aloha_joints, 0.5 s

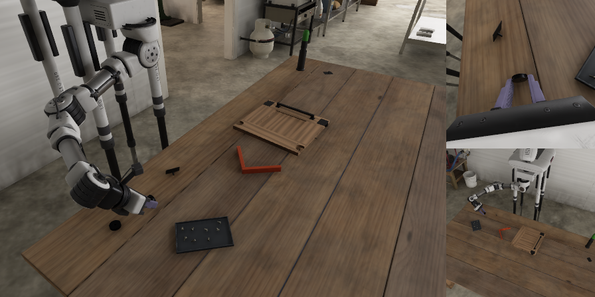R joints 93 76 -87 72 -65 103 -107, 583 -364 21, 0 66 -75, 100 1 0, 30. Torso joints 571. Base. Camera 1099 -750 672, -44 67 -60, 83 56 0
[1.617, 1.327, -1.512, 1.257, -1.143, 1.792, -1.868, 0.27, 0.571, 0.000, 0.000, 0.000]

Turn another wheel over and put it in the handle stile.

[1.595, 1.335, -1.533, 1.191, -1.073, 1.816, -1.900, 0.22, 0.567, 0.000, 0.000, 0.000]
